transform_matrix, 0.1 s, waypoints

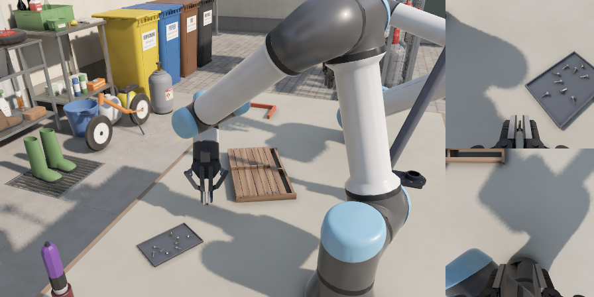R 220 -331 1023, -1 0 -100, 45 -89 -1, 30. L 448 268 848, -25 57 -78, 92 40 0, 6. Camera 72 1046 1454, 34 -82 -47, -93 -38 -2
right matrix: 0.895 0.447 -0.008 0.220 0.447 -0.895 0.003 -0.331 -0.006 -0.006 -1.000 1.023; gripper: 0.030
left matrix: -0.314 0.917 -0.246 0.448 0.715 0.399 0.575 0.268 0.625 0.005 -0.781 0.848; gripper: 0.006

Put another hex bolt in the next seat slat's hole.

right matrix: 0.899 0.437 0.005 0.219 0.437 -0.899 0.003 -0.331 0.006 -0.001 -1.000 1.023
left matrix: -0.342 0.920 -0.191 0.429 0.801 0.391 0.454 0.247 0.492 0.002 -0.870 0.854; gripper: 0.005
